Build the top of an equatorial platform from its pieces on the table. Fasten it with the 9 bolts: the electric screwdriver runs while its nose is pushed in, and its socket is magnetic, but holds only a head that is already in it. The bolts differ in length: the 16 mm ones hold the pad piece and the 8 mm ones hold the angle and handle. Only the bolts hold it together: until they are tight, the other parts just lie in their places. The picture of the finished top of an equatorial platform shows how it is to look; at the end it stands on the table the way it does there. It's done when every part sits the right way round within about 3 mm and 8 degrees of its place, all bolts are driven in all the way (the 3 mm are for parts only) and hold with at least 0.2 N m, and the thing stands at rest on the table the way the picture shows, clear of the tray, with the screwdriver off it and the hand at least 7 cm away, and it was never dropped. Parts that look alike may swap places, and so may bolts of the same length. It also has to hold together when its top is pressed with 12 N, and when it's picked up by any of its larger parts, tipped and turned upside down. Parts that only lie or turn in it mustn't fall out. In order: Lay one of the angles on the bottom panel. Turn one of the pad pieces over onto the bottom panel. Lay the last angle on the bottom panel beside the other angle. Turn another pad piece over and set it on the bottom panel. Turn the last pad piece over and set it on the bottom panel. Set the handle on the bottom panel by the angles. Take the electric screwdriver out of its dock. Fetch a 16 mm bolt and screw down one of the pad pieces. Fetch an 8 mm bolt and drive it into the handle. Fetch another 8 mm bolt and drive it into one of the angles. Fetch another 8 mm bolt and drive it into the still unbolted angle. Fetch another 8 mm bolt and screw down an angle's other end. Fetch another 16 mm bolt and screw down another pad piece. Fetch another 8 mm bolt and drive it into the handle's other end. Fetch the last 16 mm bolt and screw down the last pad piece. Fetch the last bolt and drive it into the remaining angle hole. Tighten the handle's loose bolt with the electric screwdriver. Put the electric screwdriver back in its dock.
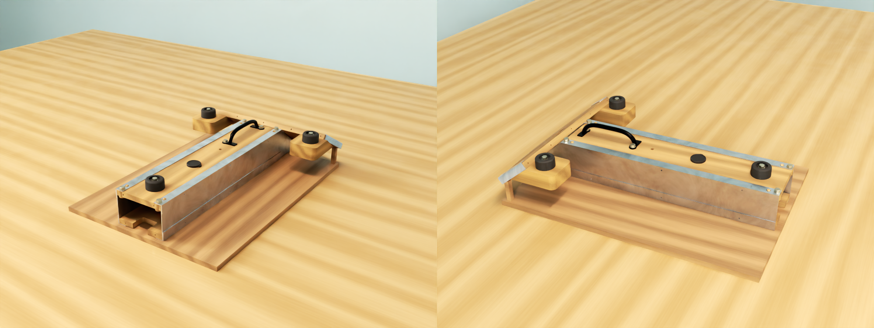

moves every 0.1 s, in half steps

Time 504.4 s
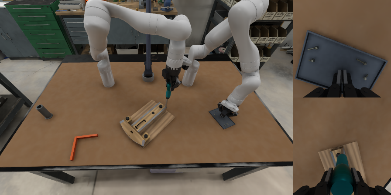C549 R533631384498600501550502414034e454545387 L625685375502600505429498570002e592539389

hold
hold
hold
hold
hold
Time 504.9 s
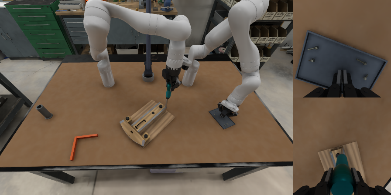C549 R533631384499600501550502414034e454545387 L625685375502600505429498570002e592539389

hold
hold
hold
hold
hold
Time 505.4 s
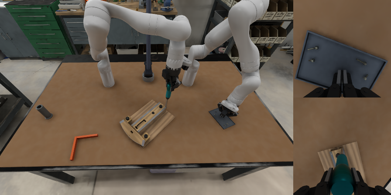C549 R533632384499600501550502414034e454545387 L625685375502600505429498570002e592539389

hold
hold
hold
hold
R498524500
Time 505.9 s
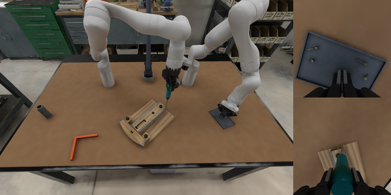C549 R533632384499600501550502414034e454545387 L625685375502600505429498570002e592539389

hold
hold
hold
hold
hold
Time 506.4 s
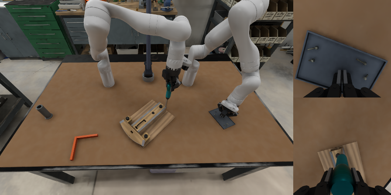C549 R533632384498600501551502414034e454545387 L625685375502600505429498570002e592539389

R496522500
hold
hold
hold
hold
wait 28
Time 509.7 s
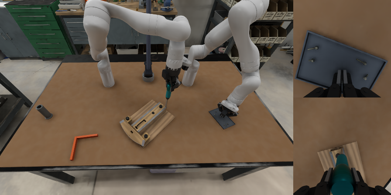C549 R533632384499600501550501414034e453545387 L625685375502600505429498570002e592539389

hold
hold
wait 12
L500502500
L500484500
L498464500500506500500
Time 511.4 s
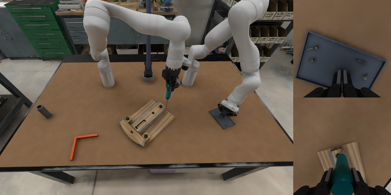C549 R533632384499600501550501414034e453545387 L625684376502600505429497570002e592539390

L490454496502520504500
L482460496506536508500
L476472494506548510500
L470482494506554510500
L468490495506556512500
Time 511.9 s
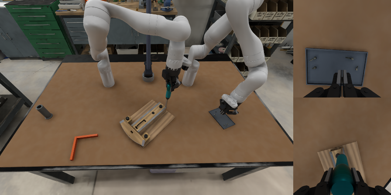C549 R533632384499600501550501414034e453545387 L621675375498600509457491590002e590534396

L470488492504556514500
L470490494504556516500
L470490494502556516500
L470490494500554516500
L472488494500554518500
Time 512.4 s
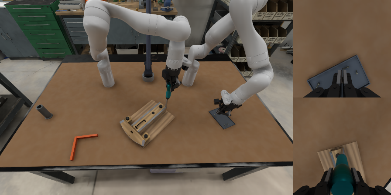C549 R533632384499600501550501414034e453545387 L615671374491598515509486599002e594534397

R498516500 L470488494498554518500
R498510500 L470488494498554520500
R500504502500500500500 L470490494498554520500
R500500504498500500500 L470488492496554520500
R500502512492500500500 L470490496494552522500
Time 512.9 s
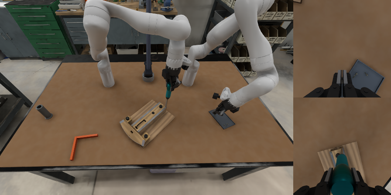C549 R533631384499600500550501413034e453545387 L609669372482596520558494581002e600535396

R498504520488500500500 L470488494494552524500
R500506526484500500500 L470490494492552524500
R500508528484500500500 L470490492490550524500
R501508532482500500500 L470492492488550526500
R501508534480500500500 L470494494488550528500
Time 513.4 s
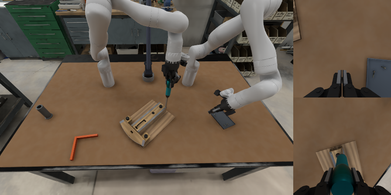C549 R533632391499599486550488414034e455538396 L603667368472593523588515545002e606537395

R501510534480500500500 L470496494488548528500
R501512532482500500500 L472500494488548528500
R500510528484500500500 L470502494486548528500
R500510524486500500500 L470502494486548528500
R500508516490500500500 L470504494486548528500
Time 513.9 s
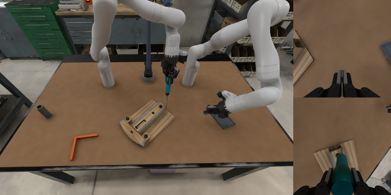C549 R534634399498595468550474417034e460534407 L595668365461588528591541499002e614542392

R500504510494500500500 L470506492484548528500
L470508494484546530500
R500502502498500500500 L470510494484546530500
R500500502 L472512494484546530500
R500496502 L472512492483544532500
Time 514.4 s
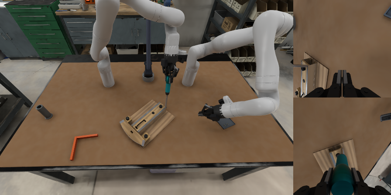C549 R534634401498594465550471418034e462534409 L587671361452580535567560455002e621551386

R498494500 L470514494483542534500
R500492500 L470514494481542534500
R500490502 L470514494481540534500
R500484502 L470514494479538536500
R500474500 L472514494479538536500
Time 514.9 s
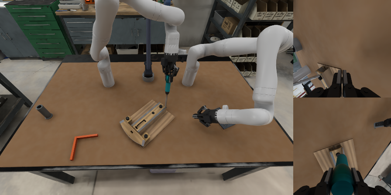C549 R533632401497594465550471418034e461533409 L577675358443571542523563426002e630563380

R502466494500498498500e486494498 L470514494477538536500
R504468480502496494500 L470514494477538536500
R503476464504496488500 L470514494477536538500
R507488448506494482500 L472512492477534538500
R509496440506492480500 L470512494477532540500
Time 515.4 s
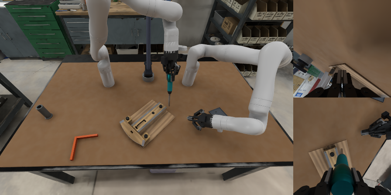C549 R535626394507594468550469419034e452531407 L568678356436560549475545414002e636578375

R509500436506492478500 L470514494475532540500
R511498438506492478500 L470514494475530538500
R509502442506492480500 L474512494477528534500
R509508450504494482500 L478510496478522530500
R509516464502496488500e475514468 L484508496484516522500
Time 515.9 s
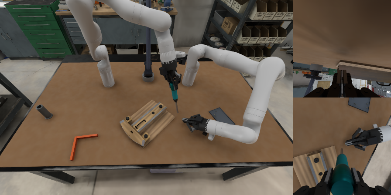C549 R537627379526593474550464421034e438532399 L559680354432549555443511419002e640593371

R510520478502498494500 L490506498490510516500
R508518486 L494502498494506510500
R506514492500500498500 L496502500
R504510496 L498500498498502502500
R504506498 L500500500
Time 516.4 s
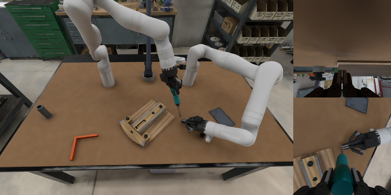C549 R539631375529592475549463421034e438535394 L557681354431546556438502422002e641597370

R502504500
hold
hold
hold
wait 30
R502502498
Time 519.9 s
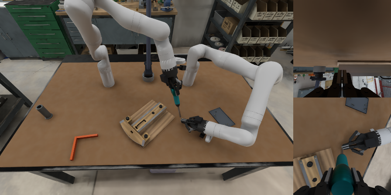C549 R539632375529592475549463421034e439535394 L557681354431546556437502422002e641597370

R506508496
R508512496
R506510498
R504508498
R504508498
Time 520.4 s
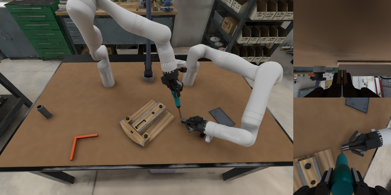C549 R541635374529592475549463421034e441536393 L557681354431546556437502422002e641597370

R502504498504512496500e506492512
R502502500512536488500e513472544
R500500500518556484500e519460570
R500500500520564482500e525462576
R500500502520566482500e529468574 L498496500498500498500
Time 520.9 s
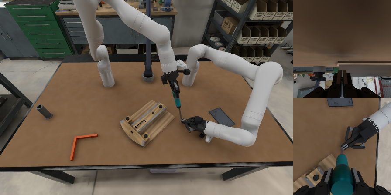C549 R541636374530592475508472404034e444530404 L557681354431546556438502422002e641597370

R500500502520566482500e531474570 L500496500496500494500
R502498500520564482500e531480566 L500494498494500492500
R500500498520564482500e531486560 L500496498492500492500
R500498500520564482500e531488558 L502496498492500492500
R502500502520564482500e533492557 L502496498492500490500
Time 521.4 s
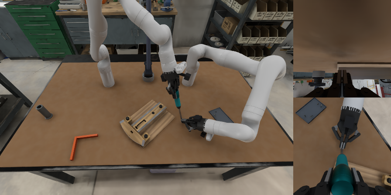C549 R541636373530592475448493415034e452525421 L558680354435555553438501422002e640591371

R502500502520564482500e533496553 L500498500494500492500
R500500500520564484500e535498551 L498498500
R502500500516552486500
R500500498508526492500e514500520
R500500500
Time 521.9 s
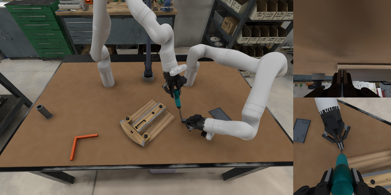C549 R542636373530592474418511443034e459524432 L557680354436557551438501422002e639587372

R500500500500500500500
hold
hold
hold
hold
hold
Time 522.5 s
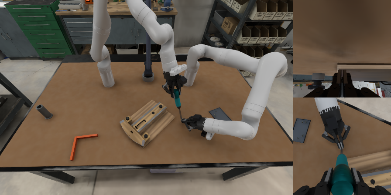C549 R542636373530592474418511443034e459524432 L557680354436557551438501422002e639587372

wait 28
L500500500500500500514
L500500500500500500503
R496492500 L506494496
R490478502 L516482490
R476464494502500502500 L534474487492502496500
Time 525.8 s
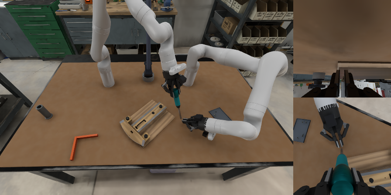C549 R540633374530592474418510443034e458524433 L560677352436558551438501422008e639586373

R456466479506500506500 L554474497478506490500
R439476463508500508500 L570480509466510485500e517408560
R433480455508500510500 L580490521458514481500
R435480455508500510500 L582494527456516477500
R437480455510500512500 L586496527456516475500
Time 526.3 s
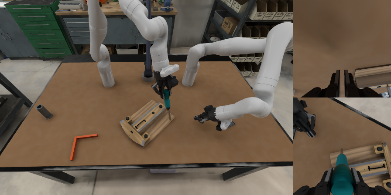C549 R524627364521596482418508444034e451522429 L578673357453582534428486432008e644564389

R435482455510500512500 L584496527456518475500
R435482455508500512500 L586496529456520473500
R435482453508502510500 L584494529458520471500
R435484453510502510500 L584494527459520469500
R435488455510500510500 L582494527463520467500
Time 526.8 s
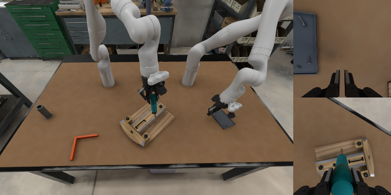C549 R507623352511599491417505445034e449524421 L600671366480598505413484453008e640541414

R439490459508500510500 L578492525465520467500
R443492461506500510500 L570496521470518470500
R445496463506500510500 L556508517478514476500
R447498463508500510500 L540518513484510480500
R455506469508500508500 L524522508490506488500
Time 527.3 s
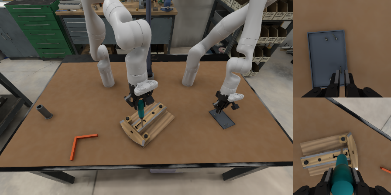C549 R492622342503600499417501445034e449527412 L614674372501599484405496468008e626528424

R466514477504500506500 L510522504496502494500
R480520486502500504500 L502520500
R490524494 L498516500
R498520498 L500508500
R502514500
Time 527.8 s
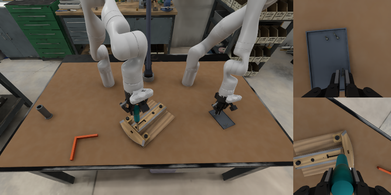C549 R488627339500600500417500445034e449529408 L614678372502599483405497468008e620529417

hold
R500502502
hold
hold
hold
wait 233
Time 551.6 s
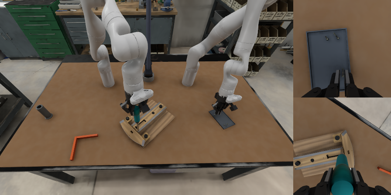C549 R488628339500600500417500445034e449530408 L614678372502599483405497468008e620529417

L500508500
R498500500 L502522500
L500528502
L500520500
L500514500
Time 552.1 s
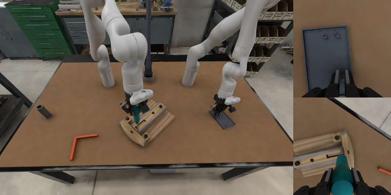C549 R488628339500600500417500445034e449529408 L614682372502599483405497468008e615531410

L500510500
L500506500
L500502500
hold
hold
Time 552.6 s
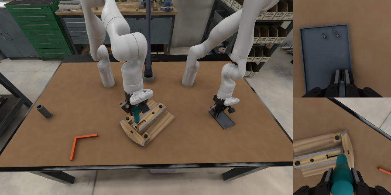C549 R488628339500600500417500445034e449529408 L614684372502599484405497468008e611531406

hold
hold
hold
hold
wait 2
R500502500
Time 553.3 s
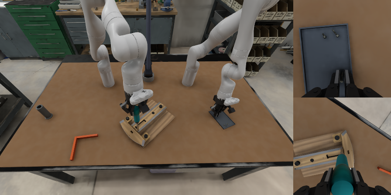C549 R488628339500600500417500445034e449529408 L614684372502599484405497468008e611531406

R500504500
hold
R500502500
hold
R500502500
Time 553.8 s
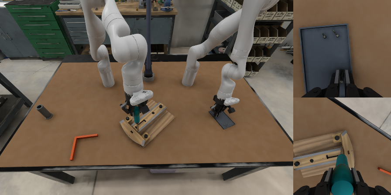C549 R488630339500600500417500445034e449530408 L614684372502599484405497468008e611531406

hold
R500502500
hold
hold
hold
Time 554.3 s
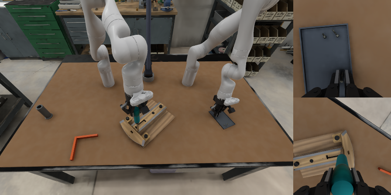C549 R488630339500600500417500445034e450530407 L614684372502599484405497468008e611531406

hold
hold
hold
hold
hold
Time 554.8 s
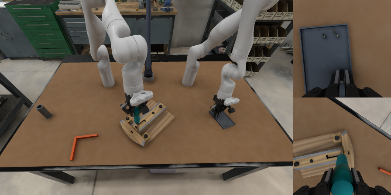C549 R488630339500600500417500445034e449530407 L614684372502599484405497468008e611531406

R500502500 L500502500
R500508500 L500506500
R500516500 L498508500
R500524500
R500524500 L500504500500500500495
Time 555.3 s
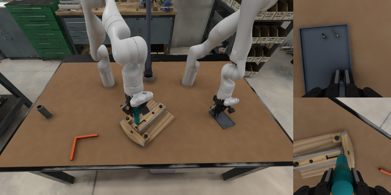C549 R488631339500600500417500445034e450530407 L614684372502599483405497468008e608532404

R500522500
hold
R500524502
hold
hold
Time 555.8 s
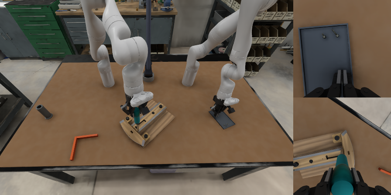C549 R488631339500600500417500445034e450530407 L614684372502599483405497468002e608532404

R500524500
hold
hold
hold
hold
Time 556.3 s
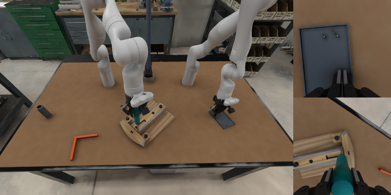C549 R488632339500600501417500445034e450530407 L614684372502599483405497468002e607532404

hold
hold
hold
hold
hold
